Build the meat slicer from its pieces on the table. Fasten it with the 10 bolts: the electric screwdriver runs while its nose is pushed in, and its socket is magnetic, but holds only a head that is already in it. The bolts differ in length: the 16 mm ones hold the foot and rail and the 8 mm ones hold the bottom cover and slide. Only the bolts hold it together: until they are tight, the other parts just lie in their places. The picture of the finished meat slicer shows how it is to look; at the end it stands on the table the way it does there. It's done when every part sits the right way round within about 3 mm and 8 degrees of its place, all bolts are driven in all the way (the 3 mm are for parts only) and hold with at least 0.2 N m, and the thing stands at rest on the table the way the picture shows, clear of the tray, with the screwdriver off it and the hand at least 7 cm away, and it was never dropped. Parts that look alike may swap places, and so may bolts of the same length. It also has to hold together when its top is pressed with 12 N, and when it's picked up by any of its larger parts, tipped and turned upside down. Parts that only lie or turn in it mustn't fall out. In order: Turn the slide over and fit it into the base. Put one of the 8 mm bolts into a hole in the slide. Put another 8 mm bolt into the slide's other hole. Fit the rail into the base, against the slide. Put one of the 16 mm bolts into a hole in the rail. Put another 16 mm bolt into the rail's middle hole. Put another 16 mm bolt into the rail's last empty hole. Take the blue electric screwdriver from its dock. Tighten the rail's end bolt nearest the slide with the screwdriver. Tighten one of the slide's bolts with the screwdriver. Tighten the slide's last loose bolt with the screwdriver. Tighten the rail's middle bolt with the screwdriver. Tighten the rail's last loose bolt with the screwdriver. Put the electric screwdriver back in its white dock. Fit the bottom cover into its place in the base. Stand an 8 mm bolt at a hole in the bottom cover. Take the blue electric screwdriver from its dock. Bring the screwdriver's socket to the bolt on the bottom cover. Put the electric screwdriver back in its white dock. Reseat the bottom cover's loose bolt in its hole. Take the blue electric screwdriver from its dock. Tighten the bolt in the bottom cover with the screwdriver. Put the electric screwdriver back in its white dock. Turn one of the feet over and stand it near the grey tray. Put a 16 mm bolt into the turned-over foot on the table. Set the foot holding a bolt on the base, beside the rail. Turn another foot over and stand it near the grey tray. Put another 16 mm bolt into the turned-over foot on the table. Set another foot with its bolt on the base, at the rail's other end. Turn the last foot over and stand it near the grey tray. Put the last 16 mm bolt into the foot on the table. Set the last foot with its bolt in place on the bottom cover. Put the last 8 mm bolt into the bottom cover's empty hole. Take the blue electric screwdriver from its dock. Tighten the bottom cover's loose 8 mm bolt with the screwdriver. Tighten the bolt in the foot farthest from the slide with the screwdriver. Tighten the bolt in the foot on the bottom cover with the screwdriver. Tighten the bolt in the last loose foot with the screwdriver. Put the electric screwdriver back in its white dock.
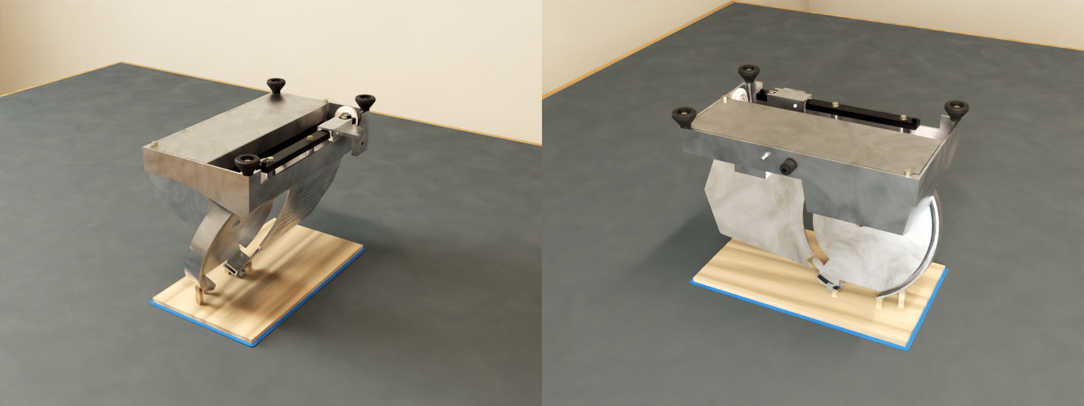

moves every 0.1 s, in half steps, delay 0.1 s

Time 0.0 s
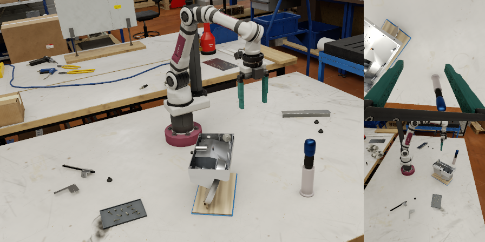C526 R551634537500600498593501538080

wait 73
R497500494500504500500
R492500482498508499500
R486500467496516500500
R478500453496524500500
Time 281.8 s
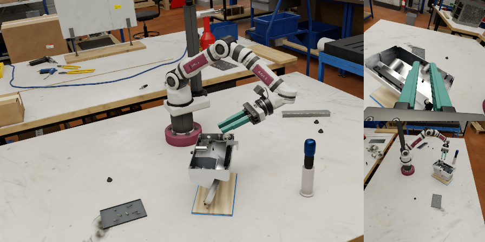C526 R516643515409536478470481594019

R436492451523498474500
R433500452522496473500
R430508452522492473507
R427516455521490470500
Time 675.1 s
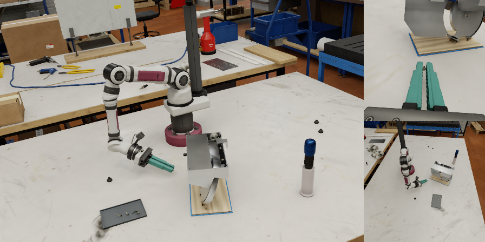C526 R474694541587538469468496405006

R506430497490482518500
R507430492489480519500
R506434489486478522500
R505440487485478524500
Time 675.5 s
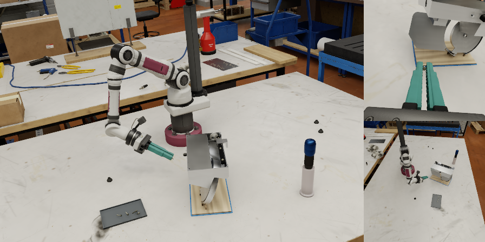C526 R475679540584550477483484403006

R502446483485478524500
R501450482483478523500
R499452481482478524500
R500454479484480525500
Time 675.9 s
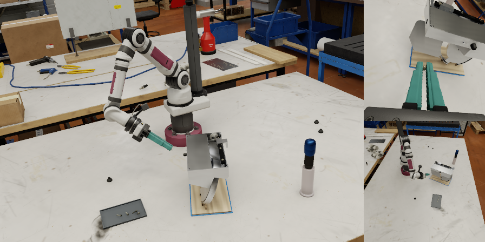C526 R475668536576563484503471404006

R502456476484480525500
R502458476484478525500
R503460474485478524500
R504462472485478524500
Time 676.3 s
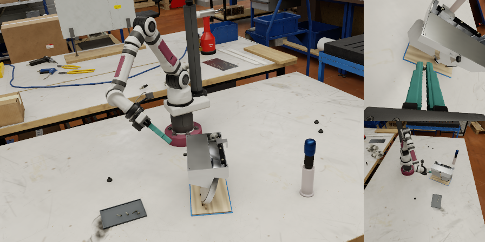C526 R475660531566574487522464410006

R507464474485478524500
R512466475485478524500
R516468475486476522500
R520472477486476522500
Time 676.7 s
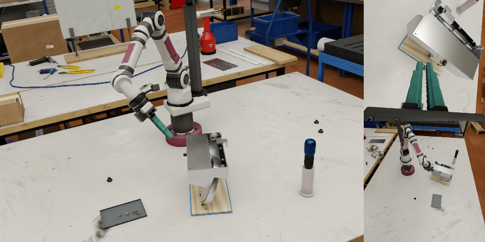C526 R477652525554583488544460420006

R524478481487474523500
R528482486490474522500
R534486492493474521500
R539490499493472521500
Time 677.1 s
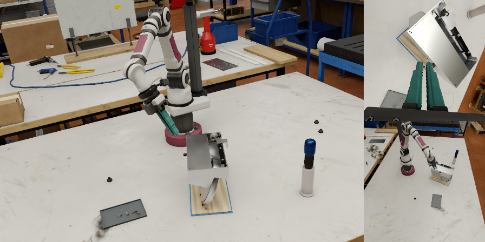C526 R482647521541591490565463434006

R540496506495470522500
R542500514496470520500
R541504521498470520500
R543508526499470518500
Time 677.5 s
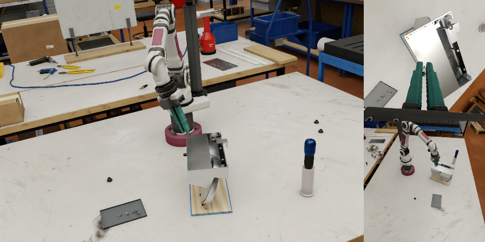C526 R491646523527596494584474452006

R541510529499470518500
R537510532498470520500
R533508535497468519500
R533504536496468516500
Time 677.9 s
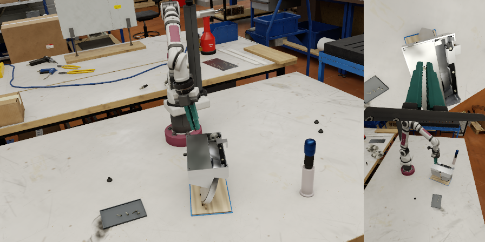C526 R500648530511599496596488476006

R529502534496470516500
R526502531494472515500
R521506523494478511500
R515516518494484506500
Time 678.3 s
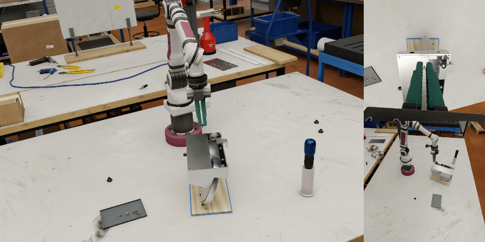C526 R506649536501600493600499496006

R509524509495490504500
R504526505499494502500
R501520503
R500514500
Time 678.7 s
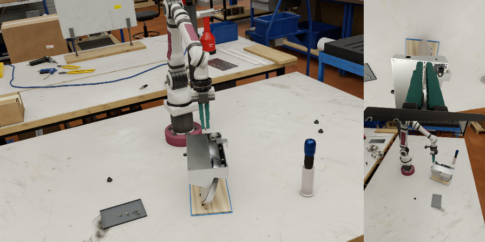C526 R507654538500600491600501502006

hold
hold
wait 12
R498502499
R498504499
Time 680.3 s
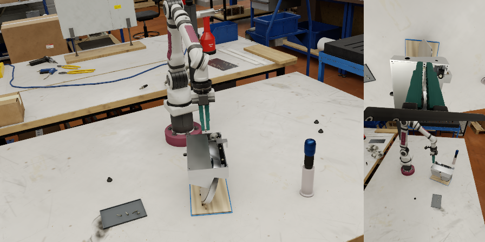C526 R507655538500600491600500502006

R497506496
R497508496
R498508499
R500508500
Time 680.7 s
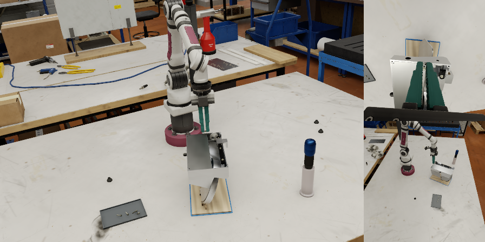C526 R507656537500600491600500502006

hold
R500502500
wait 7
R500500500
R500498500
R502496501
